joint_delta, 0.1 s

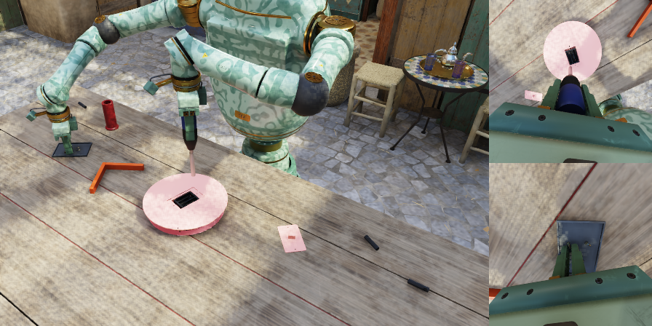R joints 70 60 -84 72 105 -80 -107, 497 -465 16, 0 0 -100, -61 -79 0, 7. L joints 95 20 -77 99 134 -128 79, 462 51 262, 1 0 -100, -71 -70 -1, 37. Torso joints 305. Base. Camera 1134 675 836, -67 -45 -60, -57 82 1

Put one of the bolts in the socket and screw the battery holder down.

R500500500500500500501502 L500501502500501501498490 B500500500
